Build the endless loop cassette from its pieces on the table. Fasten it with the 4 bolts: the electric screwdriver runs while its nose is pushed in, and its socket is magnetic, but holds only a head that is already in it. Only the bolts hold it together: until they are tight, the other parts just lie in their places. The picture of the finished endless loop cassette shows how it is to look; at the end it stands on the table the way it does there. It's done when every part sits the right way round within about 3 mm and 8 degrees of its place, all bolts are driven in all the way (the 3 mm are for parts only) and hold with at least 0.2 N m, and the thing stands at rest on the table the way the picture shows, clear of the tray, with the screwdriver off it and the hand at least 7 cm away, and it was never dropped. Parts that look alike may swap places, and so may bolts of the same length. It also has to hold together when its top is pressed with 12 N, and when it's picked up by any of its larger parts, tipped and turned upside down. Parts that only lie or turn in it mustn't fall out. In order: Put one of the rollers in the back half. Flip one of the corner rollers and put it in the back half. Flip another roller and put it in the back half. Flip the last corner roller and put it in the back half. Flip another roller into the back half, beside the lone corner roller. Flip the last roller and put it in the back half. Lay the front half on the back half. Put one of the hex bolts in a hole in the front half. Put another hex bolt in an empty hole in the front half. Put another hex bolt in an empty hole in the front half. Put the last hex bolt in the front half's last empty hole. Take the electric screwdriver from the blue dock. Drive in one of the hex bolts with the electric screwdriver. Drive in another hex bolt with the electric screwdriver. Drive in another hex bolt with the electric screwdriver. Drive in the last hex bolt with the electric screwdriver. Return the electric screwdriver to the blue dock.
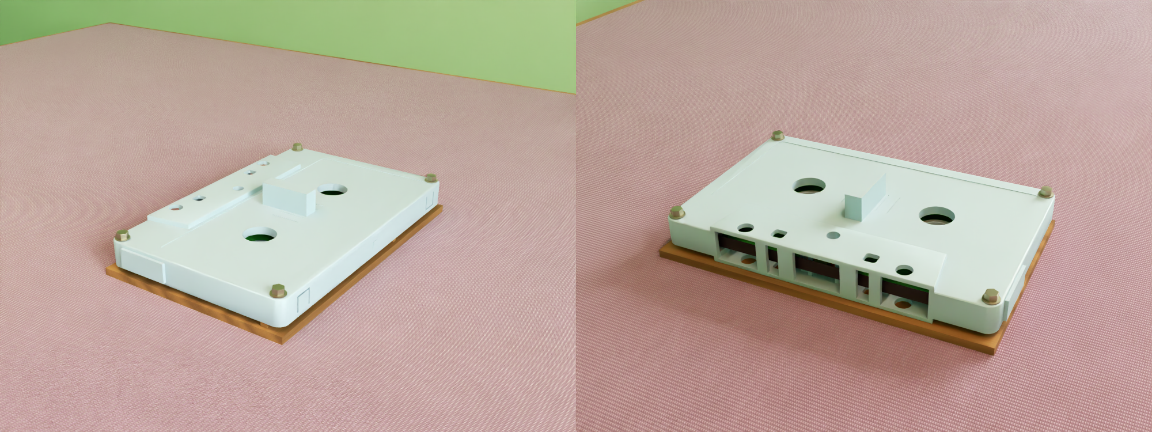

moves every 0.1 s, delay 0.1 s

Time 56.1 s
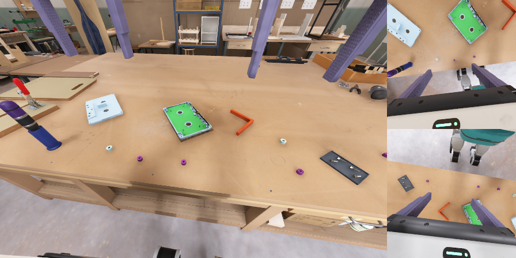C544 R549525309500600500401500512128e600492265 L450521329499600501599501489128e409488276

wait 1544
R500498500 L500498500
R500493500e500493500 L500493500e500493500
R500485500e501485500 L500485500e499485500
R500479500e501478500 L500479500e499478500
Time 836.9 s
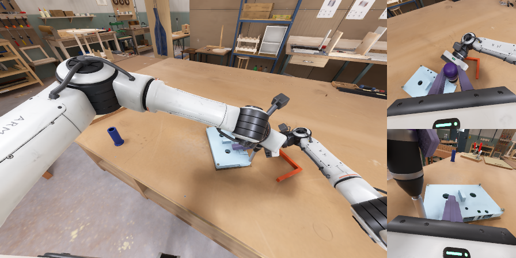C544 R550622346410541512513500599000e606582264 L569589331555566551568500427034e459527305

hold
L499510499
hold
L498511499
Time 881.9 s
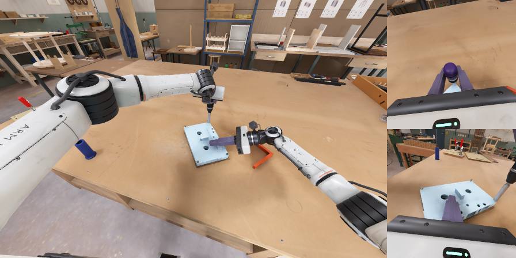C544 R524622352411542519521500598000e601583267 L526589398521567571596500472034e451535307

hold
hold
hold
hold
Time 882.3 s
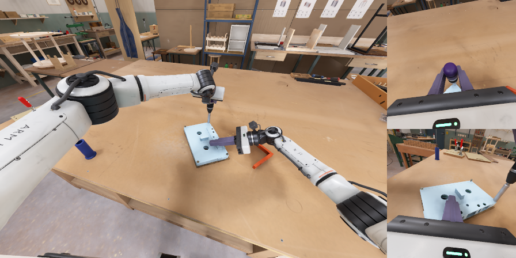C544 R524622352411542519521500598000e601583267 L526590398521567571596500472034e451535307

hold
hold
hold
hold
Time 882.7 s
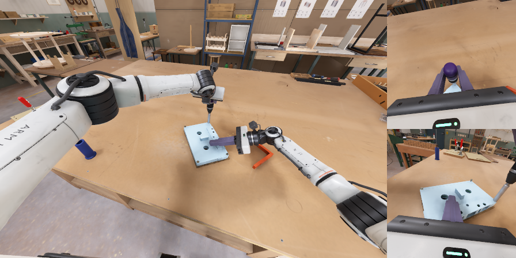C544 R524622352411541519521500598000e601583267 L526590398521567571596500472034e451535307

hold
hold
hold
hold
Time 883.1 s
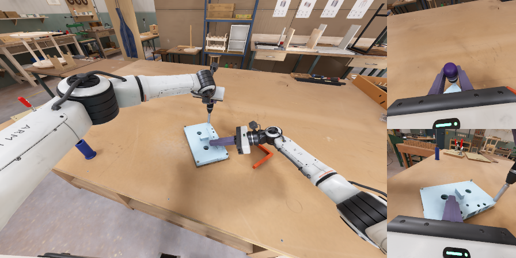C544 R524622352411541519521500598000e601583267 L526590398520567572596500472034e452535307

hold
hold
hold
hold
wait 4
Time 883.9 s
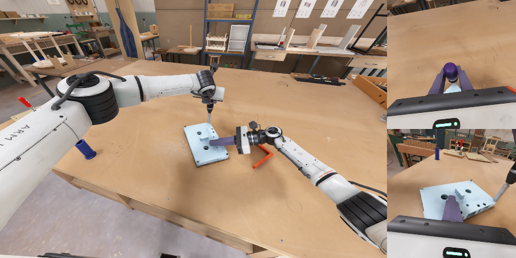C544 R524622352411542519521500598000e601583267 L526590398521567572596500472034e451535307

hold
hold
hold
hold
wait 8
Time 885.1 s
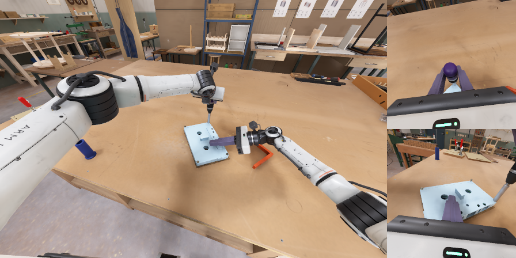C544 R524622352411542519521500598000e601583267 L526590398521567571596500471034e451535307

hold
hold
hold
hold
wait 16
